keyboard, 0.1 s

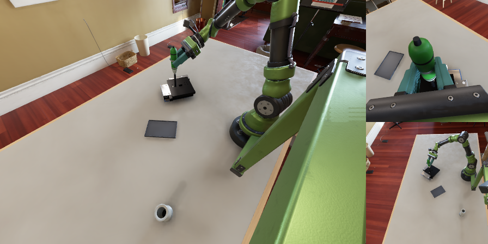R -41 333 603, -79 54 -31, -37 0 93, 31. Camera 537, 0 81 59, 100 0 0

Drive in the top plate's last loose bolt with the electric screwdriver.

> x31
